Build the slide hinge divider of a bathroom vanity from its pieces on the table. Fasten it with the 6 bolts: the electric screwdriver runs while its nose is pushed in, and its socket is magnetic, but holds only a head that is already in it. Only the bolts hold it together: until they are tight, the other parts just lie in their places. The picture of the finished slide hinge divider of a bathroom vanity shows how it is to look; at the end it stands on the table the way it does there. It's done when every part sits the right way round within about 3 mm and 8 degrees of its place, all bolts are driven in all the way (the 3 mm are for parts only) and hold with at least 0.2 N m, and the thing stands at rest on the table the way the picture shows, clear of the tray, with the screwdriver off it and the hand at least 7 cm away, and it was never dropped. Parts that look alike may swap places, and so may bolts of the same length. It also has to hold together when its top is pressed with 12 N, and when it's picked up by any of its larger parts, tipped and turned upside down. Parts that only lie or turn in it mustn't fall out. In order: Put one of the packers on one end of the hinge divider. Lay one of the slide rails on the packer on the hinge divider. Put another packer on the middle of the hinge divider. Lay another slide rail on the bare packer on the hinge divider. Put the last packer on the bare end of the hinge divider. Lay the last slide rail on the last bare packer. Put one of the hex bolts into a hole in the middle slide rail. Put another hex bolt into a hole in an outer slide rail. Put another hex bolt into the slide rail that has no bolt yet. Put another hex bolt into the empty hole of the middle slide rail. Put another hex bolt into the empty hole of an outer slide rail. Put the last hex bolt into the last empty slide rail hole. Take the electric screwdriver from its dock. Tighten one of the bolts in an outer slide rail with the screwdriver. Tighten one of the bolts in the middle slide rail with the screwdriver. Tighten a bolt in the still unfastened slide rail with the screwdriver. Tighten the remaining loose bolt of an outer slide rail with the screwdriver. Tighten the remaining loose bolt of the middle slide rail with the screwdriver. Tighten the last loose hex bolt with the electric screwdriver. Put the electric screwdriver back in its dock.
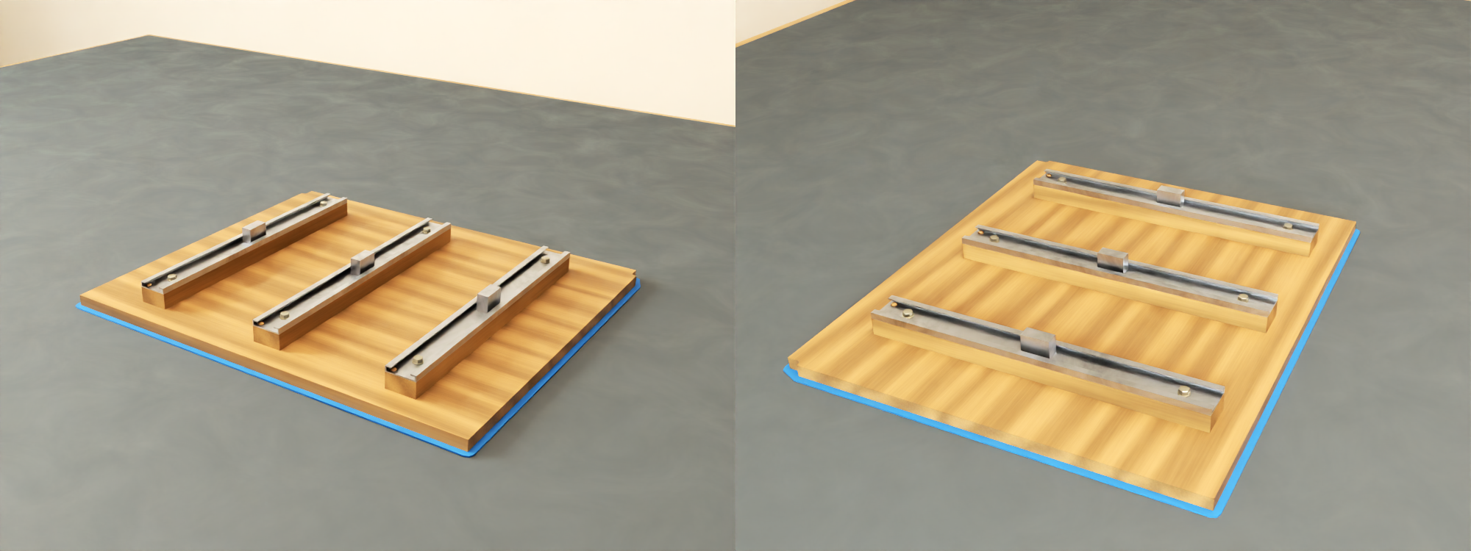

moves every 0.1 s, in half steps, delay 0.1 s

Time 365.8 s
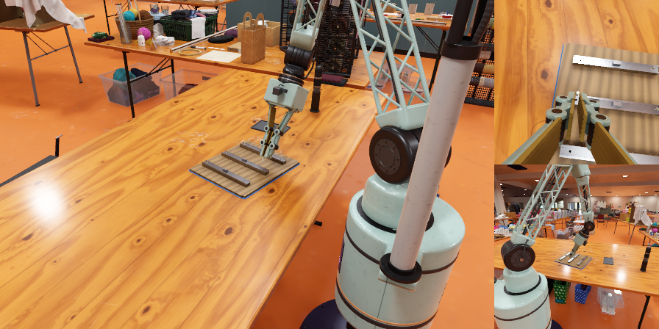C530 R517662546470588463426503567006e560478538

hold
hold
hold
hold
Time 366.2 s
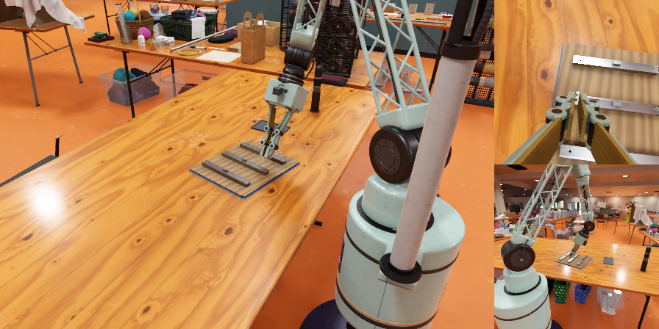C530 R517662546470588463426503567006e560478538

hold
hold
hold
hold
